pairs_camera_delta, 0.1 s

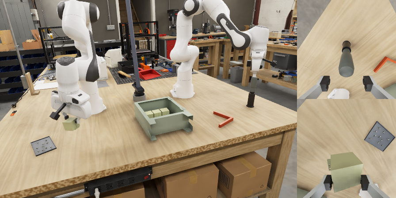R -358 93 921, -9 89 45, -92 -24 30, 51. L 680 -164 1262, 5 93 37, -47 35 -81, 62. Camera 582, -5 -93 -37

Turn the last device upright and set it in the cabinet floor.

R: position x=+53 y=-3 z=-8 rotation rx=-0.7 ry=-6.5 rz=-2.4 grip=-5 | L: position x=+0 y=+0 z=+0
